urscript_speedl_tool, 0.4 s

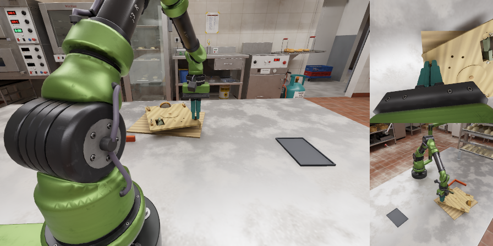R 38 256 615, 1 100 0, -100 1 0, 6. Camera 314, -1 43 90, 100 1 0

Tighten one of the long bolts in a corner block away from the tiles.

speedl(in_tool([-0.005, 0.008, 0.003, -0.01, 0.00, 1.43]), a=5)
rq_move(238)
